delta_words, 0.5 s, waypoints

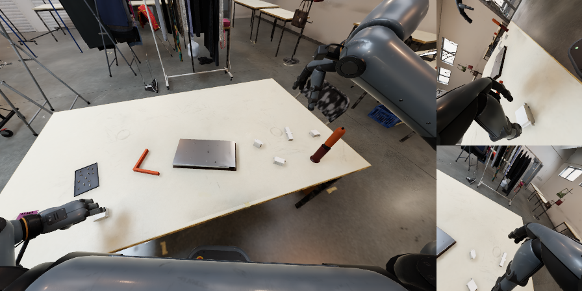R 278 257 423, 0 100 0, 4 0 100, 96, tips 17 -13 122, 29 106 123, 6 107 125, -18 107 121. L -464 571 148, -12 93 35, -85 9 -53, 31, tips 17 -14 124, 26 -79 125, 6 -44 75, -13 -40 66. Base. Camera 636, 0 77 64, 100 0 0

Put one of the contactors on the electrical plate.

R right 0t500500500i500500500m500500500r500500500 L down 43 away 11 tipaway 3 ccw 1 tipleft 1t500500500i500500500m500500500r500500500
